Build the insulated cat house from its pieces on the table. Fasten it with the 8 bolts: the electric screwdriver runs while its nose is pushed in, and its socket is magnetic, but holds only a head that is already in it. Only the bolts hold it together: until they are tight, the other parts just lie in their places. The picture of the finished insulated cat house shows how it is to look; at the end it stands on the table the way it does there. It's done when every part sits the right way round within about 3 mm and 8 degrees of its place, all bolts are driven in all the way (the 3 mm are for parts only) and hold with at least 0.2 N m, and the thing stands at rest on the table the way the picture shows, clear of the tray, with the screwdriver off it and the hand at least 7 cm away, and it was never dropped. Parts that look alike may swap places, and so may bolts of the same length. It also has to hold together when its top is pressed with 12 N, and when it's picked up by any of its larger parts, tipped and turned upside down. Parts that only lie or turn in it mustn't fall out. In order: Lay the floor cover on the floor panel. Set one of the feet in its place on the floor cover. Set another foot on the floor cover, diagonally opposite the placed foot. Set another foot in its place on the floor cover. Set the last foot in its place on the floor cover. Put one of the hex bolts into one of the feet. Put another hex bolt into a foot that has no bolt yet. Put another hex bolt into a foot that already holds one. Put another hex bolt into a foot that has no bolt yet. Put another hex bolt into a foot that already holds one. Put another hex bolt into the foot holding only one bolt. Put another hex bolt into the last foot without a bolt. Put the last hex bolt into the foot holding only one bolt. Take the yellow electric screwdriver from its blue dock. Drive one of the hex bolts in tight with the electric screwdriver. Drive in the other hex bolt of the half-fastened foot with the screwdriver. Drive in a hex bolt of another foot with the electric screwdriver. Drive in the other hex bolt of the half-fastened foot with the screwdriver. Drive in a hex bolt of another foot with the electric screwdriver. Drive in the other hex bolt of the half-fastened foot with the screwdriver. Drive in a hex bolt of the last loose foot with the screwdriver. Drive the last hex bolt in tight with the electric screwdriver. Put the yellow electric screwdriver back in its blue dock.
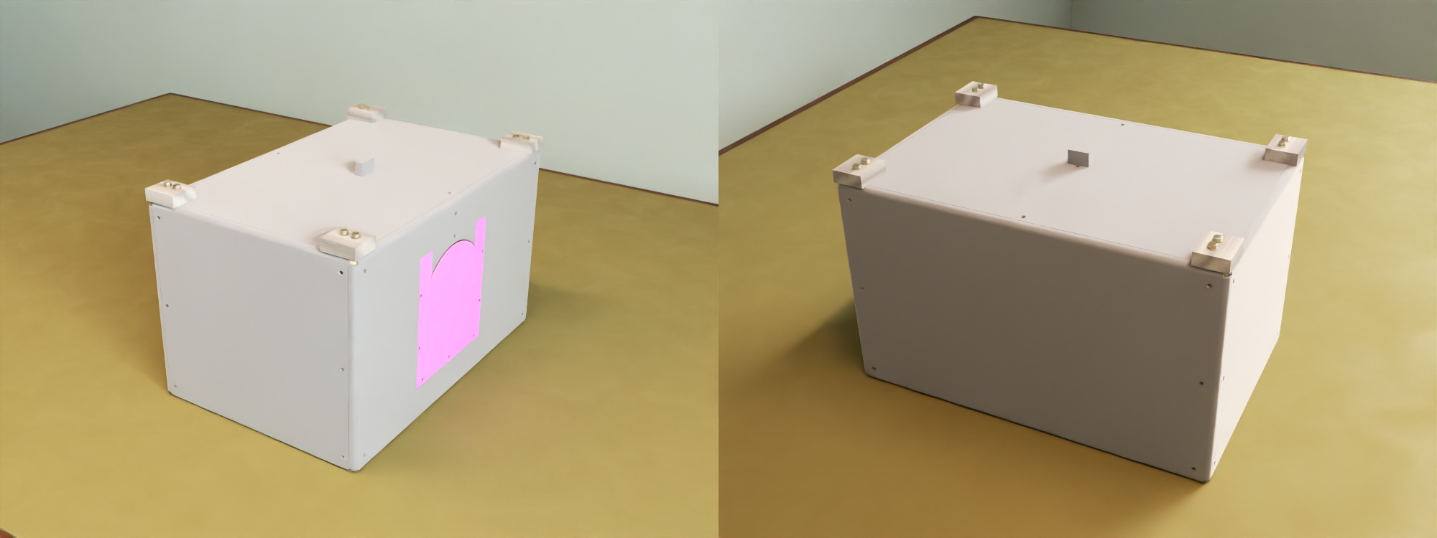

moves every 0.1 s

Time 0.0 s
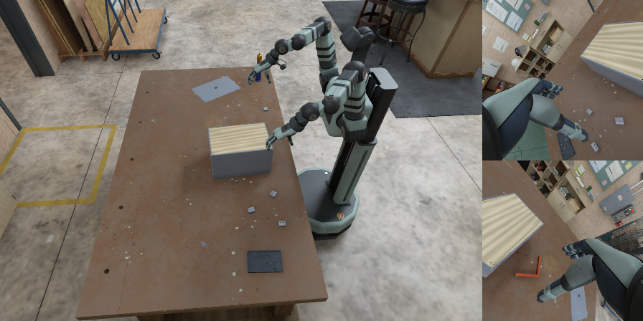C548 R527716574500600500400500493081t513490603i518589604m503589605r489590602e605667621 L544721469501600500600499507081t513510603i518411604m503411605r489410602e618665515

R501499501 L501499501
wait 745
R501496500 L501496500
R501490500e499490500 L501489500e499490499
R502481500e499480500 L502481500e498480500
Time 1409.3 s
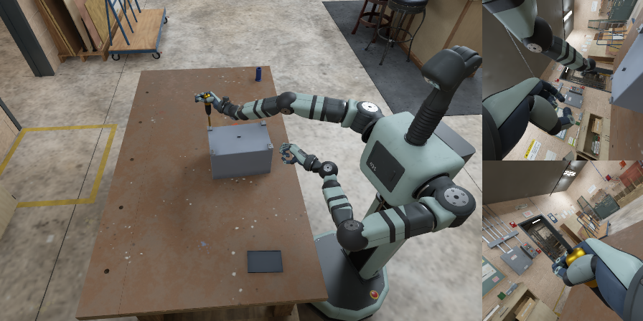C548 R452716542402490485485494599000t513534601i518536603m504532602r490538602e552685492 L543722454421557522532569435006t514474591i515447592m505463562r491466555e588702355

hold
hold
hold
hold
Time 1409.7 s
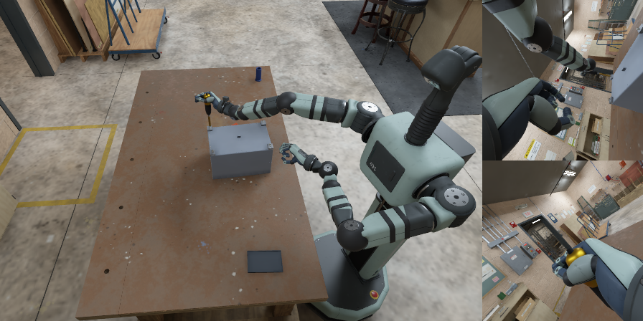C548 R452716542402490485485494599000t513534601i518536603m504532602r490538602e552685492 L543722454421557522532569435006t514474591i515447592m505463562r491466555e588702355

hold
hold
hold
hold
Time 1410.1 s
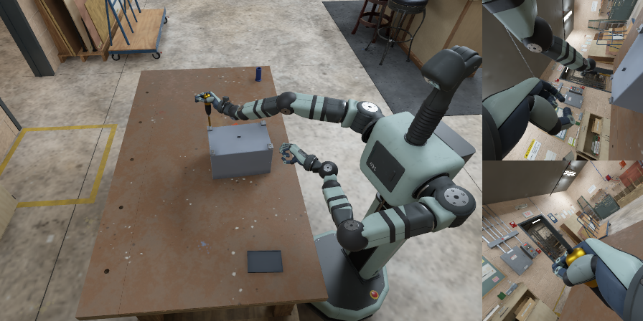C548 R452716542402490485485494599000t513534601i518536603m504532602r490538602e552685492 L543722454421557522532569435006t514474591i515447592m505463562r491466555e588702355

hold
hold
hold
hold
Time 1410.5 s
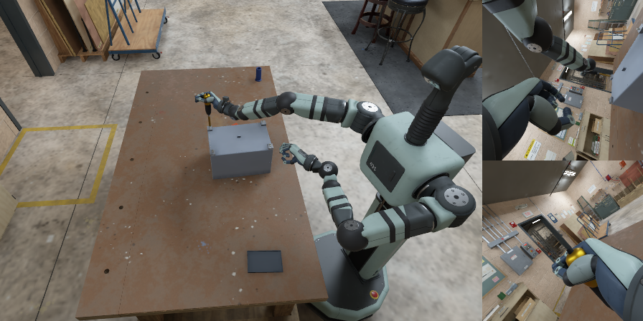C548 R452716542402490485485494599000t513534601i518536603m504532602r490538602e552685492 L543722454421557522532569435006t514474591i515447592m505463562r491466555e588702355

hold
hold
hold
hold
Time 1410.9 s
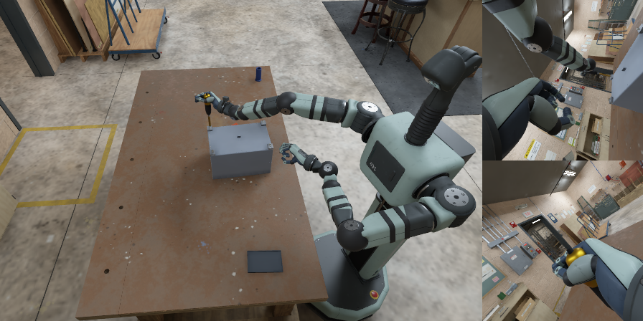C548 R452716542402490485485494599000t513534601i518536603m504532602r490538602e552685492 L543722454421557522532569435006t514474591i515447592m505463562r491466555e588702355

hold
hold
hold
Ri495472478
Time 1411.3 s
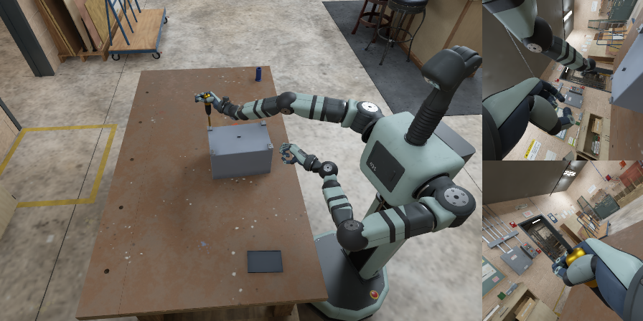C548 R452716542402490485485494599000t513534601i518536603m504532602r490538602e552685492 L543722454421557522532569435006t514474591i515447592m505463562r491466555e588702355

hold
hold
hold
hold
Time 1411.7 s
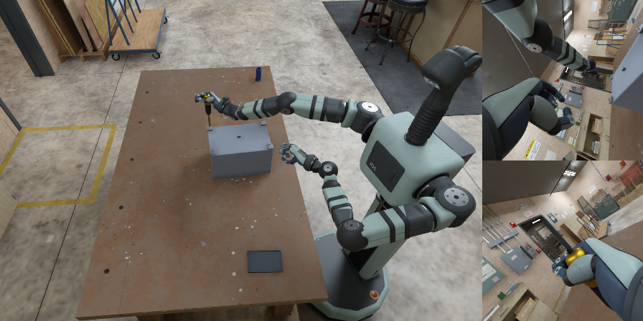C548 R452716542402490485485494599000t513534601i518536603m504532602r490538602e552685492 L543722454421557522532569435006t514474591i515447592m505463562r491466555e588702355

hold
hold
hold
hold
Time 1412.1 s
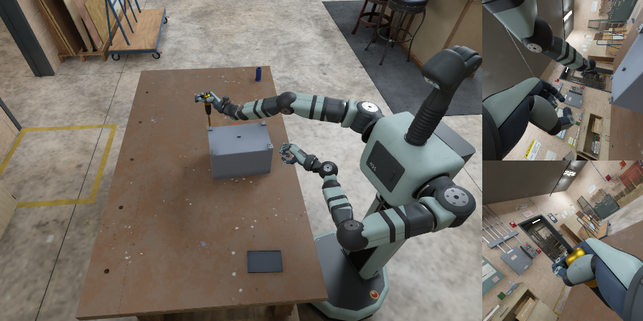C548 R452716542402490485485494599000t513534601i518536603m504532602r490538602e552685492 L543722454421557522532569435006t514474591i515447592m505463562r491466555e588702355

hold
R502498498
R502500498
R502501499
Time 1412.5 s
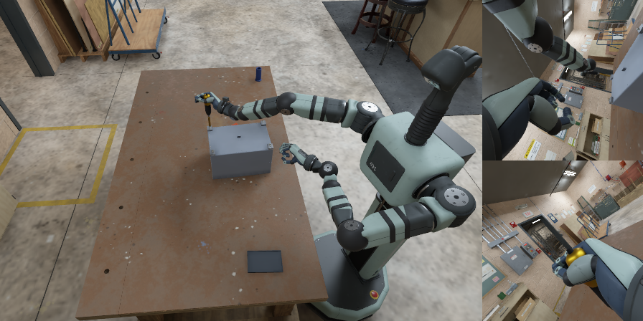C548 R451716542402490485485494599000t513534601i518536603m504532602r490538602e552686492 L543722454421557522532569435006t514474591i515447592m505463562r491466555e588702355

R503501499
hold
R502502499
hold
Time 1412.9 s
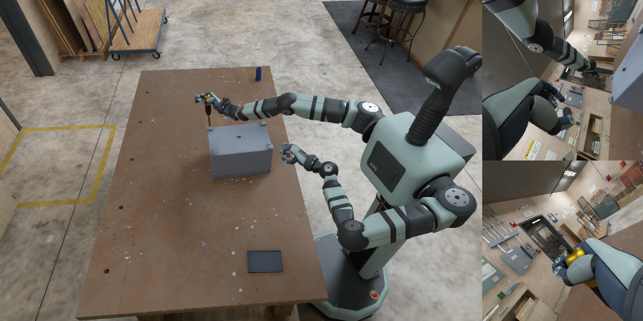C548 R451716542402490485485494599000t513534601i518537603m504532602r490538602e552686492 L544722454421557522531569435006t514474591i515447592m505463562r491466555e588702355

R502502500
R503502500
hold
hold
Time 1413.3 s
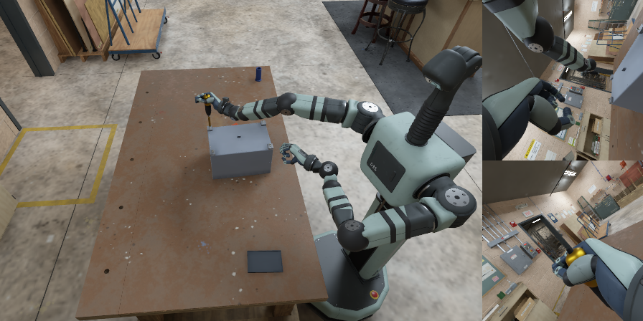C548 R452716542402490485485494599000t513534601i518537603m504532602r490538602e552686492 L543722454421557522531569435006t514474591i515447592m505463562r491466555e588702355

R502502500
hold
hold
Ri495472478
Rt510520490
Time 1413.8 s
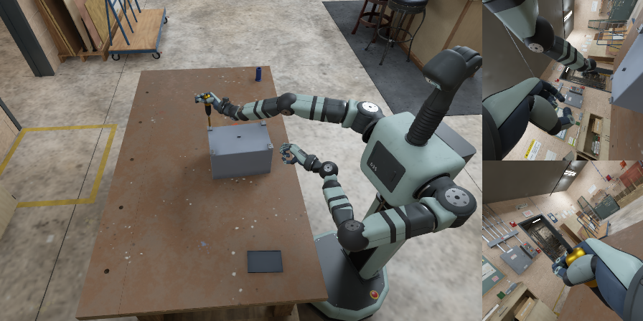C548 R451717542402490485485494599000t513534601i518536603m504532602r490538602e552687492 L543722454421557522531569435006t514474591i515447592m505463562r491466555e588702355

R502503499
hold
hold
R503502500
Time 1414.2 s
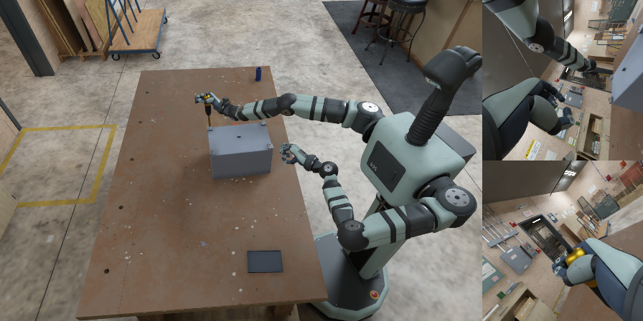C548 R451717542402490485485494599000t513534601i518537603m504532602r490538602e552687492 L543722454421557522531569435006t514474591i515447592m505463562r491466555e588702355

hold
hold
Re509497526
Le500501500
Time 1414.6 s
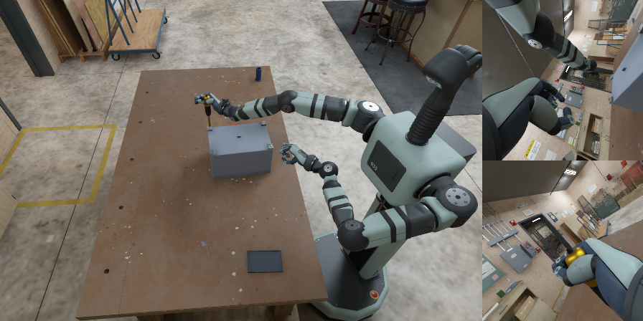C548 R451717541402491485486494599000t513534601i518537603m504532602r490538602e553685495 L543721453421557522531569435006t514474591i515447592m505463562r491466555e588702355

hold
R502504500
R501502498
hold
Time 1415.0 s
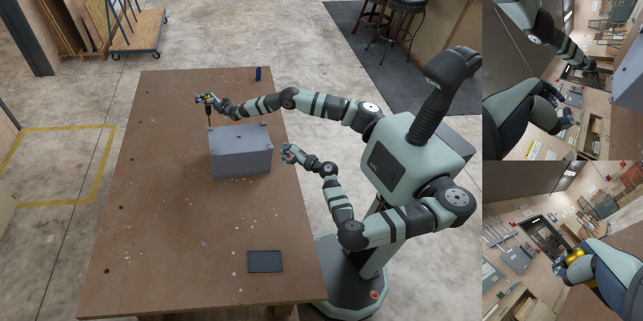C548 R451717542402490485485494599000t513534601i518537603m504532602r490538602e554685499 L543722454421557522532569435006t514474591i515447592m505463562r491466555e588702355

R502502499
hold
hold
hold
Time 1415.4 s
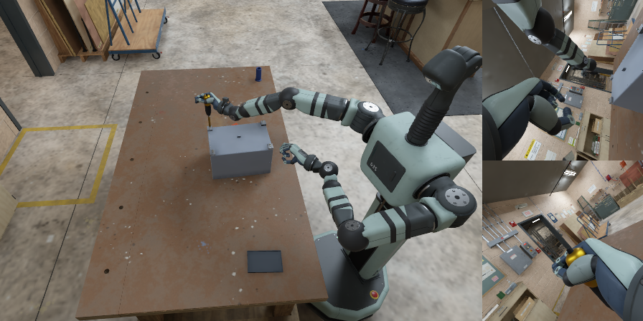C548 R451717542402490485485494599000t513534601i518537603m504532602r490538602e554685499 L544722454421557522531569435006t514474591i515447592m505463562r491466555e588702355

hold
hold
R503502499
hold
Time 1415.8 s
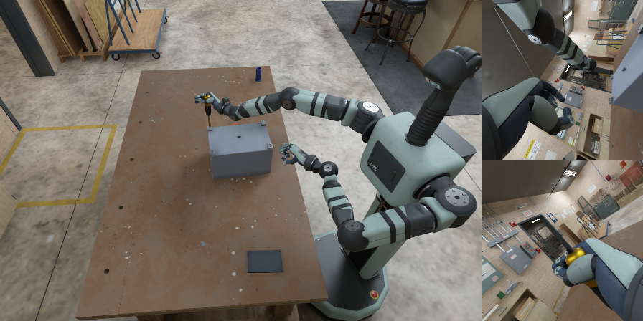C548 R451717542402490485485494599000t513534601i518537603m504532602r490538602e554685499 L543722454421557522531569435006t514474591i515447592m505463562r491466555e588702355

hold
hold
hold
hold
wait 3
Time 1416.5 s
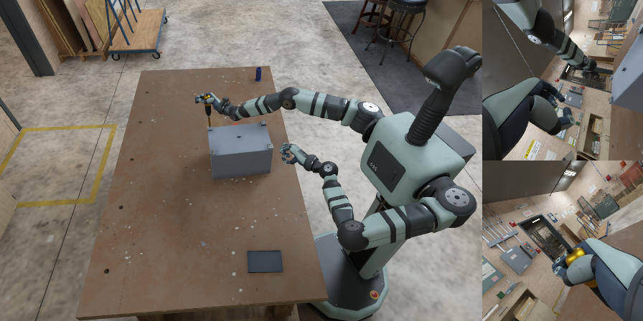C548 R452717542402490485485494599000t513534601i518537603m504532602r490538602e554684499 L543722454421557522531569435006t514474591i515447592m505463562r491466555e588702355

hold
hold
hold
Ri495472478
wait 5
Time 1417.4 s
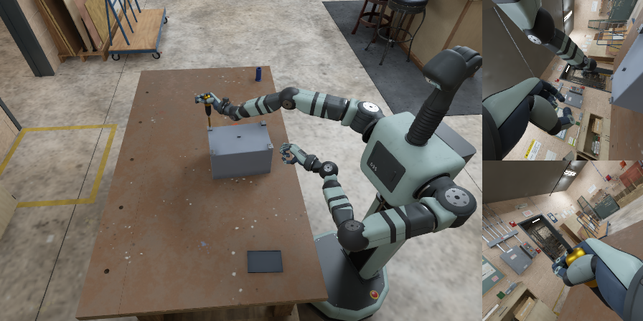C548 R452717542402490485485494599000t513534601i518537603m504532602r490538602e554684499 L543722454421557522531569435006t514474591i515447592m505463562r491466555e588702355

hold
hold
hold
hold
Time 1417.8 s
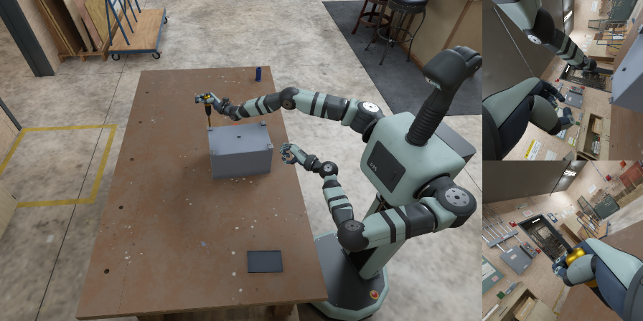C548 R452717542402490485485494599000t513534601i518537603m504532602r490538602e554684499 L543722454421557522531569435006t514474591i515447592m505463562r491466555e588702355

hold
hold
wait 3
Rt509520491
hold
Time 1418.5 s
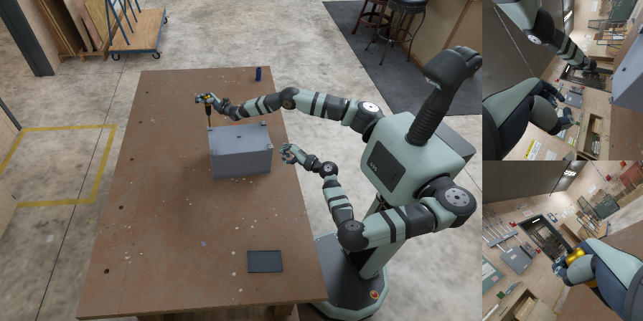C548 R452717542402490485485494599000t513534601i518537603m504532602r490538602e554684499 L543722454421557522531569435006t514474591i515447592m505463562r491466555e588702355

hold
Ri495472478
hold
hold
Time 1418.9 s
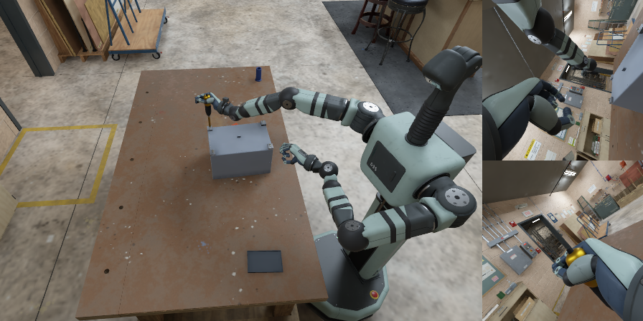C548 R452717542402490485485494599000t513534601i518537603m504532602r490538602e554684499 L543722454421557522531569435006t514474591i515447592m505463562r491466555e588702355

hold
hold
hold
hold
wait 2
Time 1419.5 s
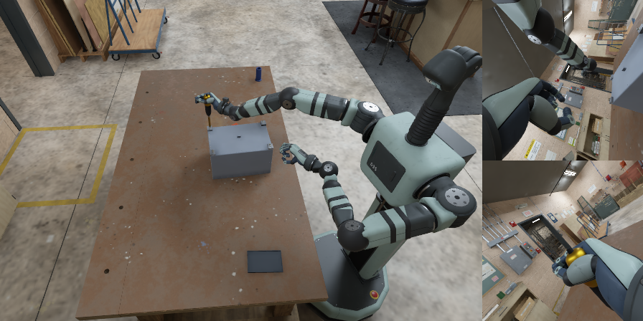C548 R452717542402490485485494599000t513534601i518537603m504532602r490538602e554684499 L543722454421557522531569435006t514474591i515447592m505463562r491466555e588702355

hold
hold
hold
hold
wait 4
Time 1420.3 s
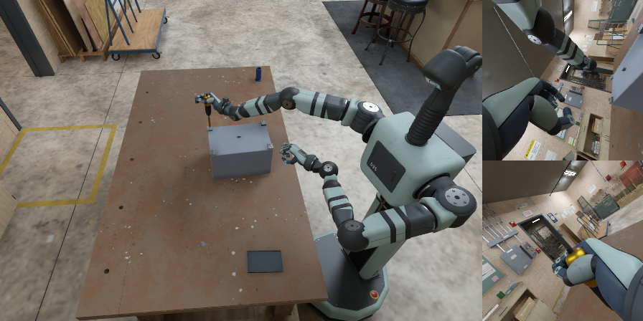C548 R452717542402490485485494599000t513534601i518537603m504532602r490538602e554684499 L543722454421557522531569435006t514474591i515447592m505463562r491466555e588702355

hold
Ri495472478
hold
hold
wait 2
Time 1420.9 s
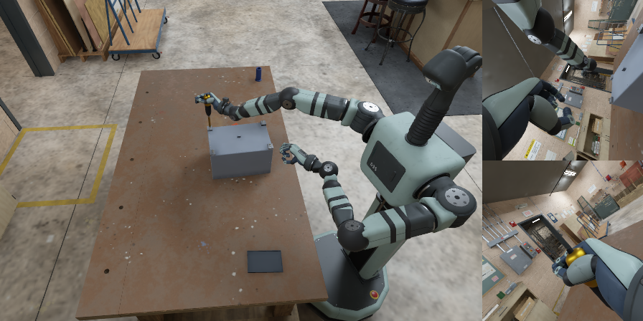C548 R452717542402490485485494599000t513534601i518537603m504532602r490538602e554684499 L543722454421557522531569435006t514474591i515447592m505463562r491466555e588702355

hold
hold
hold
hold
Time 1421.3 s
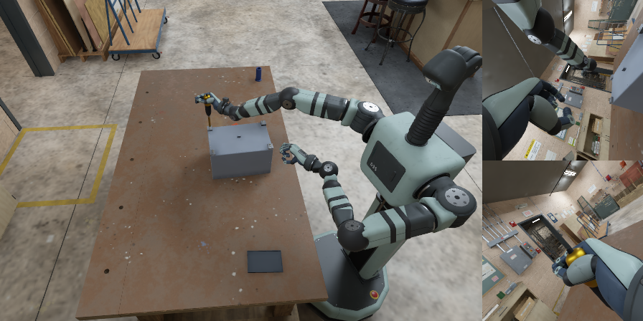C548 R452717542402490485485494599000t513534601i518537603m504532602r490538602e554684499 L543722454421557522531569435006t514474591i515447592m505463562r491466555e588702355

hold
hold
hold
hold
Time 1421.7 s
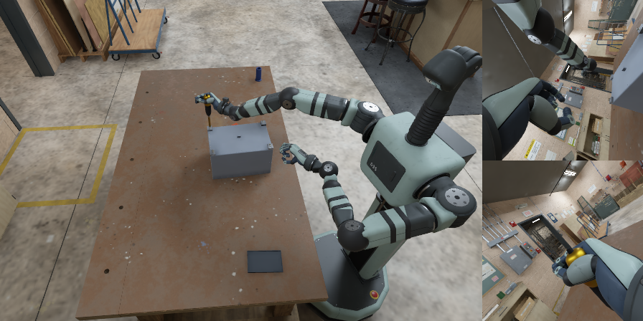C548 R452717542402490485485494599000t513534601i518537603m504532602r490538602e554684499 L543722454421557522531569435006t514474591i515447592m505463562r491466555e588702355

hold
hold
hold
hold
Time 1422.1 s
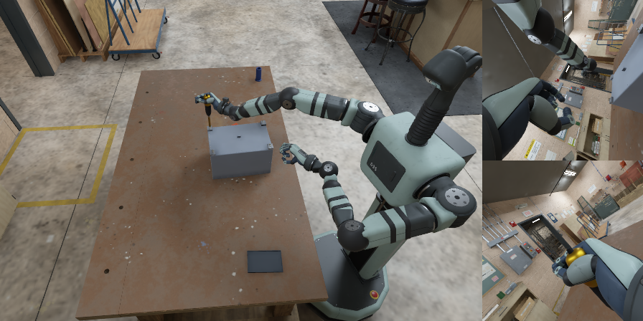C548 R452717542402490485485494599000t513534601i518537603m504532602r490538602e554684499 L543722454421557522531569435006t514474591i515447592m505463562r491466555e588702355

hold
hold
hold
Ri495472478
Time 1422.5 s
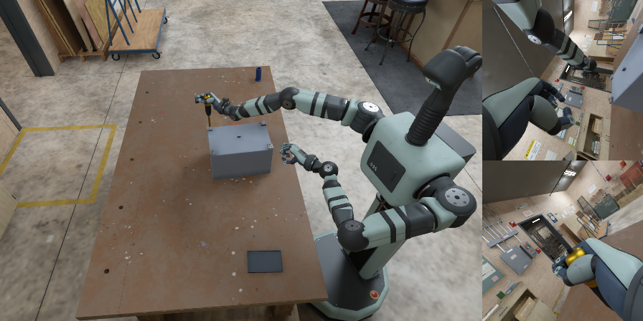C548 R452717542402490485485494599000t513534601i518537603m504532602r490538602e554684499 L543722454421557522531569435006t514474591i515447592m505463562r491466555e588702355

hold
hold
hold
hold
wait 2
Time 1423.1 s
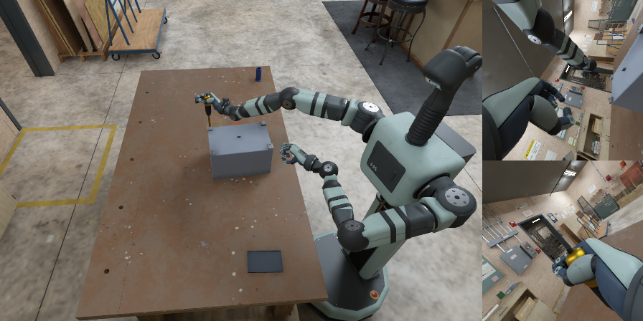C548 R452717542402490485485494599000t513534601i518537603m504532602r490538602e554684499 L543722454421557522531569435006t514474591i515447592m505463562r491466555e588702355

hold
R502503499
hold
hold
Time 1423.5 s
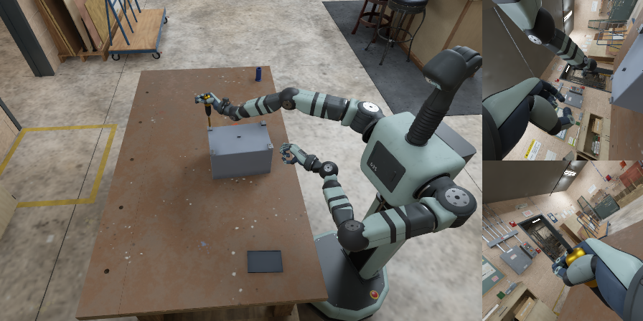C548 R451717542402490485485494599000t513534601i518537603m504532602r490538602e554685499 L544722454421557522531569435006t514474591i515447592m505463562r491466555e588702355

hold
hold
hold
hold
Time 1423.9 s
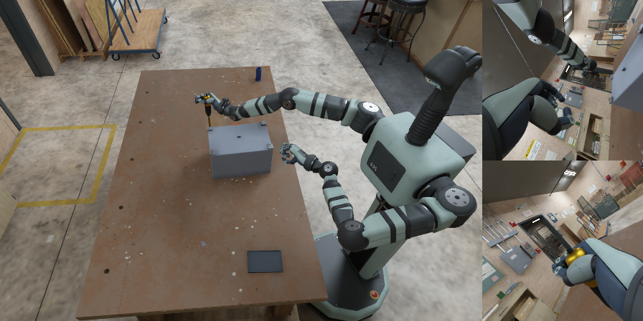C548 R451717542402490485485494599000t513534601i518537603m504532602r490538602e554685499 L543722454421557522531569435006t514474591i515447592m505463562r491466555e588702355

hold
hold
hold
hold
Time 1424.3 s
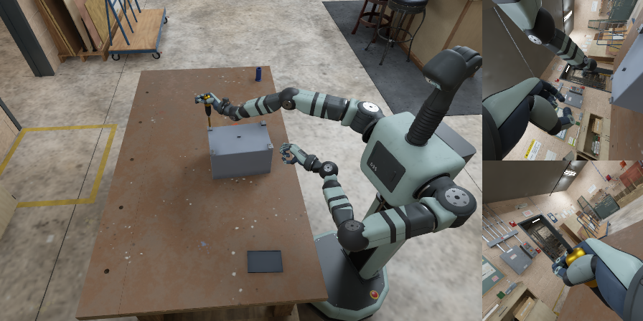C548 R451717542402490485485494599000t513534601i518537603m504532602r490538602e554685499 L543722454421557522531569435006t514474591i515447592m505463562r491466555e588702355

Re504505509
Ri495472478 Le500500500
hold
hold
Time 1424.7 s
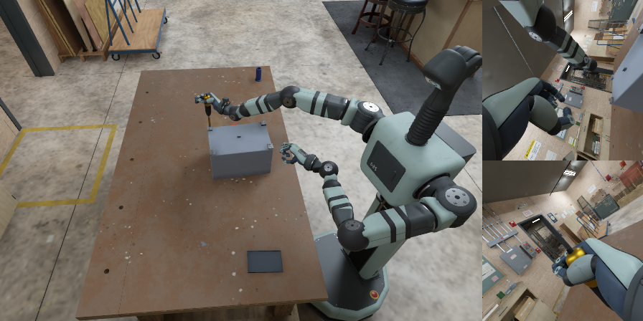C548 R451717542402490485485494599000t513534601i518537603m504532602r490538602e555684501 L544722454421557522531569435006t514474591i515447592m505463562r491466555e588702355

hold
hold
hold
hold
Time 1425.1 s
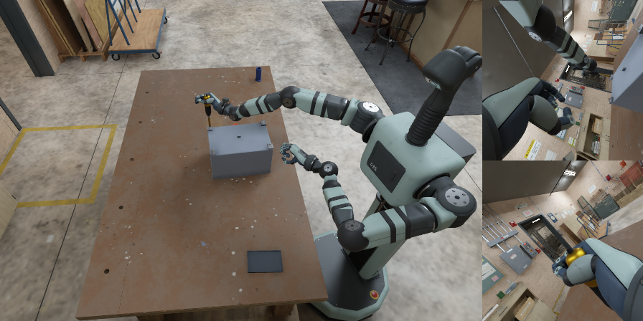C548 R451717542402490485485494599000t513534601i518537603m504532602r490538602e555685501 L543722454421557522531569435006t514474591i515447592m505463562r491466555e588702355

hold
hold
hold
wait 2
R503502500
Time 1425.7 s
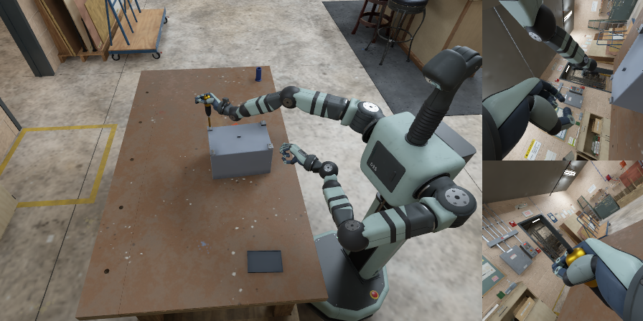C548 R451717542402490485485494599000t513534601i518537603m504532602r490538602e555685501 L543722454421557522531569435006t514474591i515447592m505463562r491466555e588702355

hold
hold
hold
hold
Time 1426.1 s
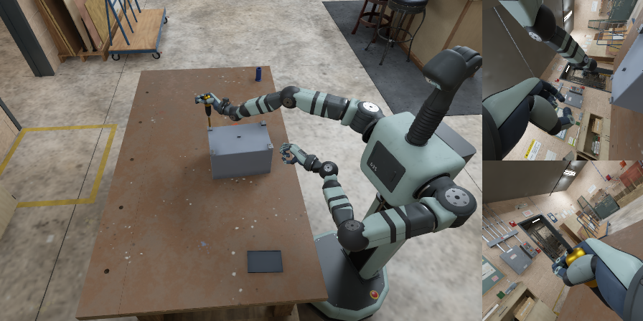C548 R451717542402490485485494599000t513534601i518537603m504532602r490538602e555685501 L543722454421557522531569435006t514474591i515447592m505463562r491466555e588702355

hold
hold
hold
Ri495472478
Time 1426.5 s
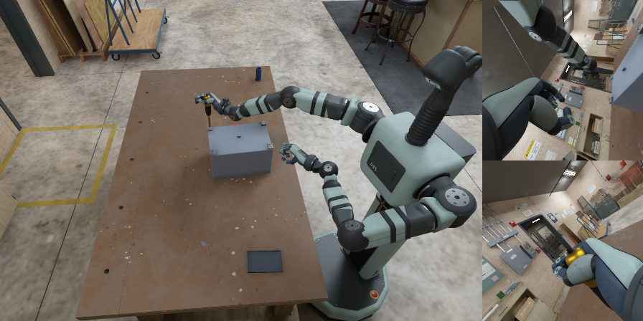C548 R451717542402490485485494599000t513534601i518537603m504532602r490538602e555685501 L543722454421557522531569435006t514474591i515447592m505463562r491466555e588702355

hold
hold
hold
hold
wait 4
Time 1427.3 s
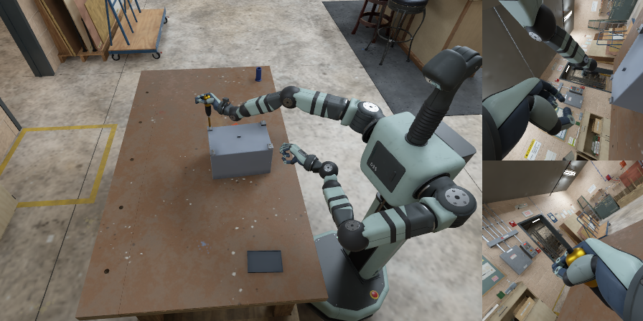C548 R451717542402490485485494599000t513534601i518537603m504532602r490538602e555685501 L543722454421557522531569435006t514474591i515447592m505463562r491466555e588702355

hold
hold
hold
hold
hold
